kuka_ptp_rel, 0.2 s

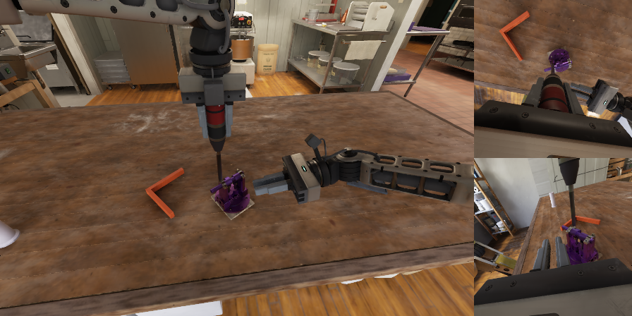R joints 64 61 -88 101 -17 46 -103, 412 -101 128, 1 98 -22, 100 -1 0, 12. L joints 121 4 -114 73 -54 82 59, 471 -13 252, 1 0 -100, 0 -100 0, 37. Torso joints 347. Base. Camera 124 -11 470, 76 -10 -65, -13 -99 0

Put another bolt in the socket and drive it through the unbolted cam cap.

R: PTP_REL {A1 0.00, A2 0.09, A3 0.00, A4 0.15, A5 -0.01, A6 -0.07, A7 -0.02}
L: PTP_REL {A1 0.32, A2 -0.11, A3 0.28, A4 -0.39, A5 0.20, A6 0.54, A7 -0.11}
L: GRIP(0.0)
